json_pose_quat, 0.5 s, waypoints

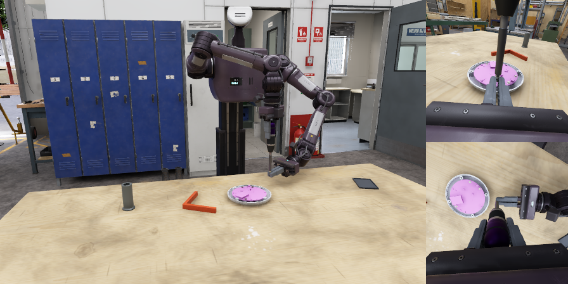R 491 21 1006, 1 1 -100, -50 87 0, 34. L 487 30 832, 42 -90 -16, -91 -42 0, 3. Base. Camera 1615 -442 1273, -95 18 -24, 19 98 -2
{"right": {"position": [0.491, 0.021, 1.006], "rotation": [0.005, -0.256, 0.967, 0.002], "gripper": 0.034}, "left": {"position": [0.487, 0.030, 0.832], "rotation": [0.349, 0.642, -0.409, 0.546], "gripper": 0.003}, "base": [0.000, 0.000, 0.000]}

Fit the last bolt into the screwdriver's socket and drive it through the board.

{"right": {"position": [0.491, 0.021, 1.004], "rotation": [-0.001, -0.261, 0.965, 0.001], "gripper": 0.000}, "left": {"position": [0.487, 0.029, 0.833], "gripper": 0.000}, "base": [0.000, -0.001, 0.000]}
